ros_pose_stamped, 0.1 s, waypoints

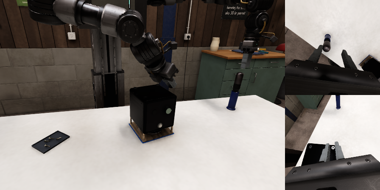R 495 120 231, -22 67 -71, 95 31 0, 17. L 470 585 264, 5 -5 -100, 35 -93 6, 62. Base. Camera 1010 -241 447, -83 38 -40, 41 91 2
right_pose: {position: {x: 0.4953, y: 0.1200, z: 0.2315}, orientation: {x: -0.541, y: -0.749, z: -0.225, w: 0.309}}
right_gripper: {position: 0.0168}
left_pose: {position: {x: 0.4698, y: 0.5845, z: 0.2637}, orientation: {x: 0.983, y: 0.178, z: 0.023, w: 0.027}}
left_gripper: {position: 0.0619}
base: {forward: 0.0000, left: 0.0000, turn_left: 0.000}

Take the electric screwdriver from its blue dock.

right_pose: {position: {x: 0.4963, y: 0.1193, z: 0.2310}, orientation: {x: -0.541, y: -0.749, z: -0.225, w: 0.309}}
right_gripper: {position: 0.0000}
left_pose: {position: {x: 0.4484, y: 0.5931, z: 0.2551}, orientation: {x: 0.987, y: 0.159, z: 0.006, w: 0.001}}
base: {forward: 0.0000, left: 0.0000, turn_left: 0.001}
